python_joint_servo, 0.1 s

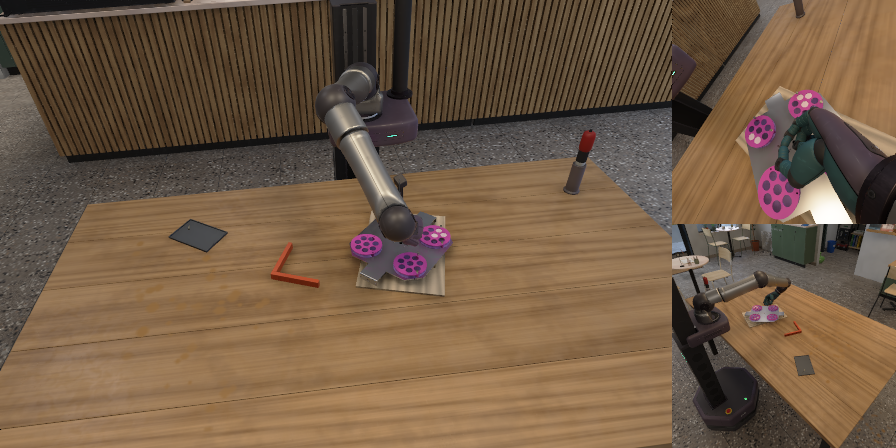R joints 18 77 44 51 -19 105 -60, 511 24 100, -72 -36 -59, -19 92 -34, 0, tips 18 39 106, 19 51 108, 6 43 72, -10 41 64, -21 40 57. Torso joints 661. Base. Camera 1455 -187 877, -78 5 -62, 10 99 -4
arm.servo_j([0.316, 1.347, 0.765, 0.887, -0.333, 1.825, -1.055])
arm.gripper.move(0.000)
arm.move_thumb(0.018, 0.039, 0.106)
arm.move_index(0.019, 0.051, 0.108)
arm.move_middle(0.006, 0.043, 0.072)
arm.move_ring(-0.010, 0.041, 0.064)
arm.move_little(-0.021, 0.040, 0.057)
torso.move(0.661)
base.move(0.000, 0.000, 0.000)

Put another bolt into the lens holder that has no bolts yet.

arm.servo_j([0.324, 1.354, 0.825, 0.917, -0.401, 1.813, -1.237])
arm.move_thumb(0.018, 0.040, 0.106)
arm.move_index(0.019, 0.050, 0.108)
arm.move_middle(0.006, 0.043, 0.071)
arm.move_little(-0.021, 0.040, 0.058)
